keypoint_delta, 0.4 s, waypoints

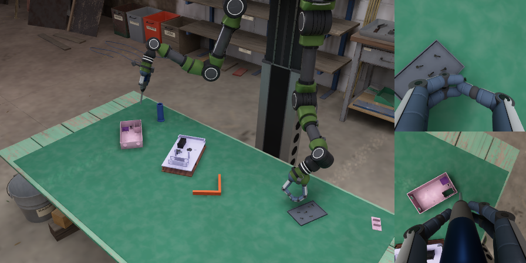R -312 947 1920, -22 96 17, 26 -11 96, 26, tips 0 -22 144, 12 22 146, -12 22 146. L 407 1187 1241, -21 91 -35, -91 -5 41, 0, tips 0 3 128, 12 -3 130, -12 -4 130. Base. Camera 1231, -1 55 84, 100 1 0

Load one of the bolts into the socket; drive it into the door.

R459508415461484514427477486t500517493i500482494m500484495 L450511546466458448467464452t500497498i500503498m500504498 B500500500
